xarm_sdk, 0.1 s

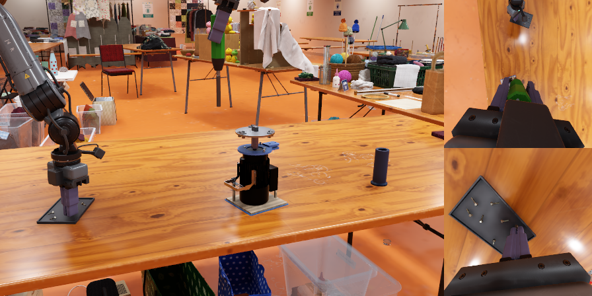R 131 -367 782, 1 -4 -100, 92 40 0, 2. L 254 -11 1194, -16 -30 -94, -88 48 0, 37. Base. Camera 1160 -602 1236, -79 53 -29, 56 83 -1
right.set_servo_cartesian([131.1, -367.2, 782.3, -179.9, 2.4, 113.5])
right.set_gripper_position(14)
left.set_servo_cartesian([254.3, -11.1, 1194.4, -179.9, -19.8, -118.8])
left.set_gripper_position(332)
base.move(0.0, 0.0, 0.0)

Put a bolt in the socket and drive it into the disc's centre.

right.set_servo_cartesian([138.5, -349.7, 800.3, -180.7, 0.1, 113.0])
right.set_gripper_position(0)
left.set_servo_cartesian([253.8, -11.1, 1195.3, -179.5, -20.3, -119.0])
left.set_gripper_position(0)
base.move(0.1, -0.2, 0.0)
